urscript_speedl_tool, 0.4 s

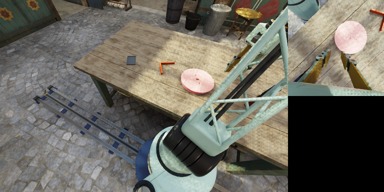R 521 475 490, -14 99 -1, -17 -1 99, 47. Base. Camera 663, 0 83 56, 100 0 0

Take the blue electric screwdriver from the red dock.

speedl(in_tool([-0.133, -0.138, -0.100, -0.08, -0.13, 0.64]), a=5)
rq_move(171)
set_base([0.000, 0.000, 0.000])
